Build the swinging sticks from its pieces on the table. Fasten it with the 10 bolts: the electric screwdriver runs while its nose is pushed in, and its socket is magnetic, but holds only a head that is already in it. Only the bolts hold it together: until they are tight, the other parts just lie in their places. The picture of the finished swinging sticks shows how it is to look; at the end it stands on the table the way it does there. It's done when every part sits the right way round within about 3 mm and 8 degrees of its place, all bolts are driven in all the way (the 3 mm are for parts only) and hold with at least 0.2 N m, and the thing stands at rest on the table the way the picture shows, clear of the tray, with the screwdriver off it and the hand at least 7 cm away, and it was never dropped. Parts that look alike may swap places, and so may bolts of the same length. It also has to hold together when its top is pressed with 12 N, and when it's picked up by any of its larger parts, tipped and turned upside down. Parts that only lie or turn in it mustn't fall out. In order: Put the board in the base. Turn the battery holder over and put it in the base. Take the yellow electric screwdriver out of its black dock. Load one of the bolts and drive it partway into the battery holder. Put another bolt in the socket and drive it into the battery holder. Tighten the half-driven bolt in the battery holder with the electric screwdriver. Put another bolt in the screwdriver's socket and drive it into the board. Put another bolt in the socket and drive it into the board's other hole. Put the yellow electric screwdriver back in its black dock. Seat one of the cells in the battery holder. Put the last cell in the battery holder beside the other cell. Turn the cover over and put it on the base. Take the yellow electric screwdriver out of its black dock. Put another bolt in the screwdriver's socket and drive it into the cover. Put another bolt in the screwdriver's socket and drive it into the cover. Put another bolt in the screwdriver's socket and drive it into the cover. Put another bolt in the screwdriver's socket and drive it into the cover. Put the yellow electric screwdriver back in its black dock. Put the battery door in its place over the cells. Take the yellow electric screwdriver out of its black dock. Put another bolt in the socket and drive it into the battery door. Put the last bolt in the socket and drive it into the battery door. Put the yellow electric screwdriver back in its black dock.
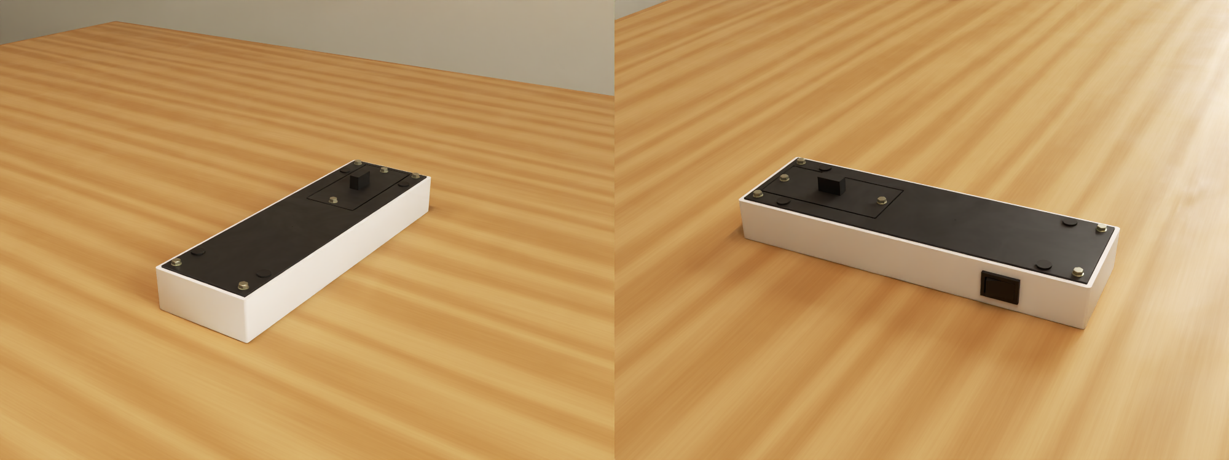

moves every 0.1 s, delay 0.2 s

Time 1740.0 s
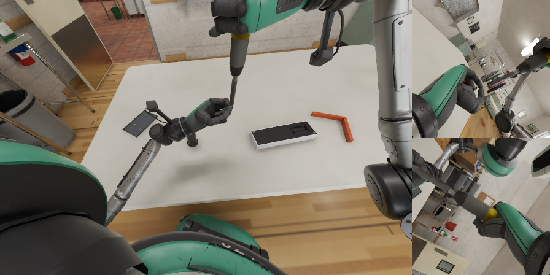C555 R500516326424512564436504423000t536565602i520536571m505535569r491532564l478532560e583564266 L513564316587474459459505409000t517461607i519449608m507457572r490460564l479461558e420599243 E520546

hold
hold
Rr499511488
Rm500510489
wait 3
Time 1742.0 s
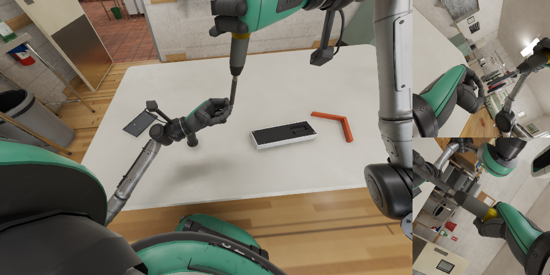C555 R500516326424512564436504423000t536565602i520536571m506535569r491532564l478532560e583564266 L513564316587474459459505409000t517461607i519449608m507457572r490460564l479461558e420599243 E520546

hold
Rl500507489
hold
Rm499510488r499511489
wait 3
Rr499511490
Rm500510488
hold
hold
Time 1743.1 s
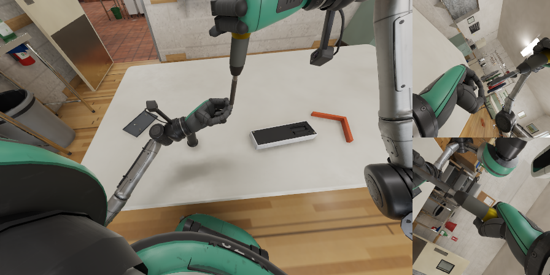C555 R500516326424512564436504423000t536565602i520536571m505535569r491532563l478532560e583564266 L513564316587474459459505409000t517461607i519449608m507457572r490460564l479461558e420599243 E520546

Rr499512490
Rl500507489
hold
hold
Ri501508485r499512491
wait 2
Rt497504498
hold
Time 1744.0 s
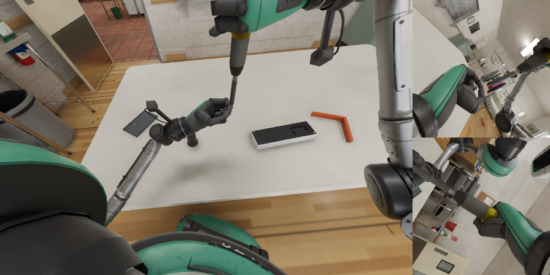C555 R500516326424512564436504423000t536565602i519536571m505535569r491532563l478532560e583564266 L513564316587474459459505409000t517461607i519449608m507457572r490460564l479461558e420599243 E520546

hold
Ri502508485
hold
Rt498504498m501510488
hold
hold
hold
Rm500510488
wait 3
R501498500 L498500500t501495498i501504498
R502498500 L495500502t501489493i502510493m500500498r500499499l500499499
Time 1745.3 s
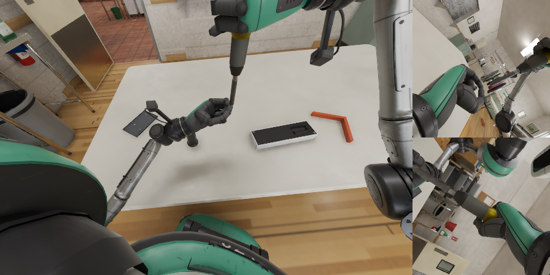C555 R500516326424512564436504423000t536565602i520536571m506535569r491532563l478532560e583564266 L513564316587474459459505409000t517461607i519449608m507457572r490460564l479461558e420599243 E520546

R507497501499502500500 L490500505i502509494
R515498504499504500500 L484500508t501496496i501503497m499500500r499500500l501500500
R524502506499506499500 L484500512501499502500t500501499i499496500m500500502r500500502l500500502
R531510508499508499500m499510488 L491501517503497504500t500507501i499489501m500500502
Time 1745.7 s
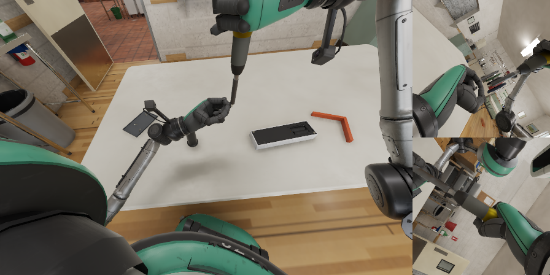C555 R501515327424512564436504424000t536565602i520536571m506535569r491532563l478532560e583563265 L511564317587474459459505409000t518459606i520450607m507457571r490459563l479460557e420598243 E520546

R534520508499509499500e519512479 L503502521505495507500t500507501i498490501m500500503r500500502l500500502
R532531508499509500500t499504497 L516504523507493510500t500506501
R529538508499508500500i502508485 L524505524508491512500l500501501e495495530
R526542507499507499500 L526504523510490513500
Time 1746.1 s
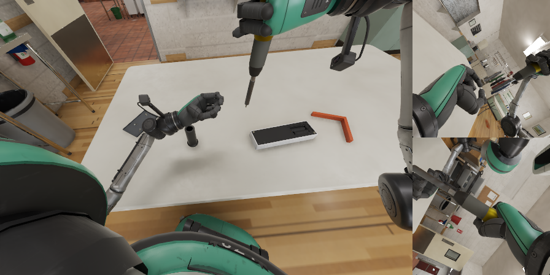C555 R513520330432513572428504431000t536565602i520536571m505535569r491532563l478532560e589566260 L508565324590480461462506408001t518464606i519441608m506457573r490459565l479460559e418598247 E520546

R525543507499507499500 L525503522511490513500
R526544507499507499500 L524503521512490513500
R526544507499507499500t498504498 L523503520513491512500
R525544506499506499500m500510487e505514474 L521503519514492511500
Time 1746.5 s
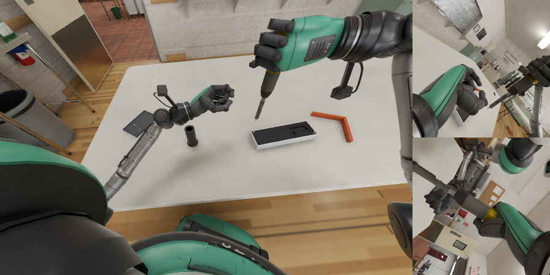C555 R524536333439513578421503439000t536565601i520536571m505535569r491532563l478532560e593575249 L518568334596500471472513405004t518467606i518439607m506457574r490459566l478461560e417596259 E520546

R521542505499506500500l500507488 L518502517514492511500
R517539505499505500500r498512491 L516501516515492511500
R510534503 L514500515515493510500
R505528501499501499500 L513501514516494509500
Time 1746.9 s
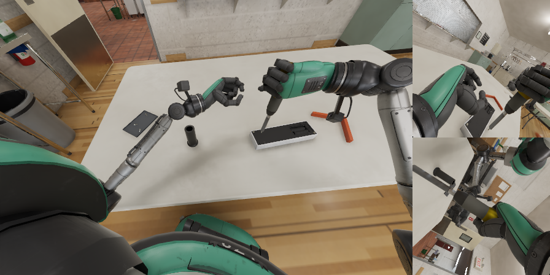C555 R535554336447513584416503446000t536565601i520536571m505535569r491532563l478532560e594582238 L526570342597519484479527406004t518467606i518439607m506457574r490459566l478461560e420595268 E520546

R501521500t498504498 L512501513516495509500
R500513500 L512500512517495509500
R499507500m501510488r499512491 L511499511517496508500
L509500510518496508500
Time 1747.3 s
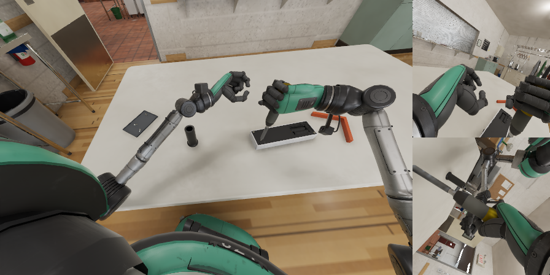C555 R538566337449514585415503448000t536565602i520536571m505535569r490532563l478532560e592585234 L532571349594534498482544412004t518467606i518439607m506457574r490459566l478461560e426595272 E520546

R500500499 L508499509518497507500
L508499508518497507500
L507498508518498507500
Rm500510488 L507497507518499507500
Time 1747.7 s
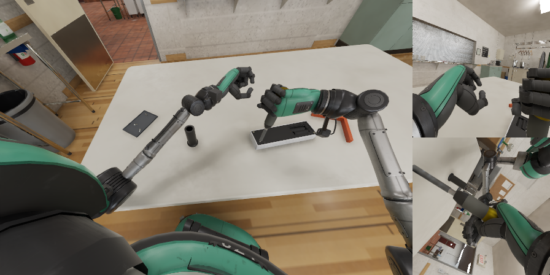C555 R537568338449514585415503448000t536565602i520536571m506535569r491532563l478532560e592586233 L535571353590543511481560423004t518467606i518439607m506457574r490459566l478461560e429594276 E520546

L506496506519499506500
L505495504519500506500
Rt497504498 L505494503519501506500
L505493502519501506500
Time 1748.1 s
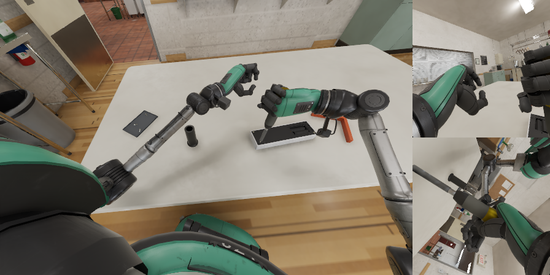C555 R538568337449514585415503448000t536565602i520536571m506535569r491532563l478532560e592586233 L538570357584547526475578442004t518467606i518439607m506457574r490459566l478461560e428592281 E520546

L505495502518502505500
Rm499510488 L504495500518503505500
L503496500518503505500
L502498498518504506500
